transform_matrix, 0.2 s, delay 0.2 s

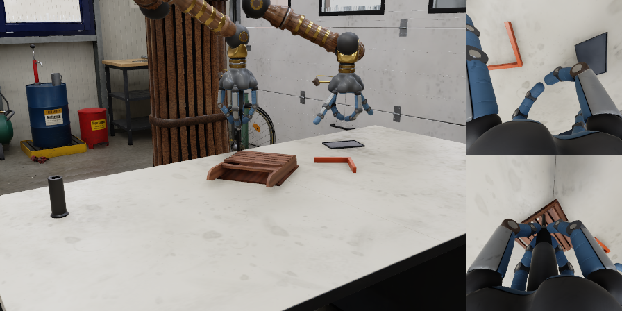R 494 -132 931, 1 0 -100, 70 72 0, 23, tips 0 -23 178, 22 -1 179, 0 19 178, -20 0 180. L 625 257 899, 0 0 -100, -100 -2 0, 7, tips 0 14 163, 143 0 160, 0 -13 163, -143 0 160. Base. Camera 1903 -1074 1266, -81 53 -27, 55 84 -2
right matrix: -0.717 0.697 0.006 0.494 0.697 0.717 0.000 -0.132 -0.004 0.004 -1.000 0.931; gripper: 0.023; thumb: 0.000 -0.023 0.178; index: 0.022 -0.001 0.179; middle: 0.000 0.019 0.178; ring: -0.020 0.000 0.180
left matrix: 0.016 -1.000 -0.002 0.625 -1.000 -0.016 0.002 0.257 -0.002 0.002 -1.000 0.899; gripper: 0.007; thumb: 0.000 0.014 0.163; index: 0.143 0.000 0.160; middle: 0.000 -0.013 0.163; ring: -0.143 0.000 0.160
base: 0.000 0.000 0.000

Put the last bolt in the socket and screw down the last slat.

right matrix: -0.712 0.702 0.006 0.494 0.702 0.712 0.006 -0.134 0.000 0.008 -1.000 0.919; gripper: 0.008; thumb: 0.000 0.008 0.157; index: -0.022 0.000 0.144; middle: 0.000 -0.024 0.144; ring: 0.026 0.000 0.142
left matrix: 0.016 -1.000 -0.003 0.625 -1.000 -0.016 0.003 0.257 -0.003 0.003 -1.000 0.898; index: 0.147 0.000 0.157; middle: 0.000 -0.013 0.162; ring: -0.147 0.000 0.156
